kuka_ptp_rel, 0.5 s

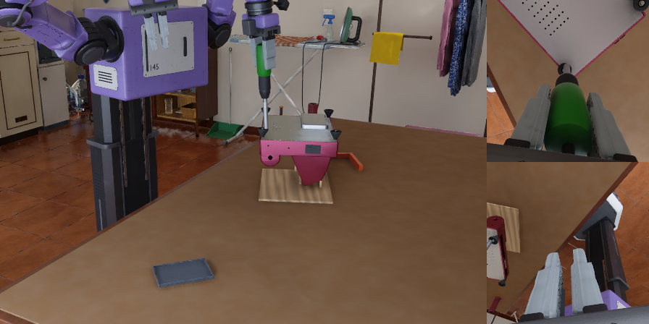R joints 141 63 65 96 4 -136 -59, 427 -296 451, -14 26 -95, -55 -83 -15, 14. L joints 153 -6 40 85 5 -89 -35, 474 11 379, 4 13 -99, 96 -27 1, 37. Torso joints 763. Base. Camera 1325 -1069 587, -61 72 -33, 76 65 1

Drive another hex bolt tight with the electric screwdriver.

R: PTP_REL {A1 0.14, A2 0.06, A3 -0.02, A4 0.07, A5 0.12, A6 -0.10, A7 0.12}
L: PTP_REL {A1 1.05, A2 -0.56, A3 -0.51, A4 -1.50, A5 2.89, A6 -2.56, A7 -0.21}
L: GRIP(25.9)
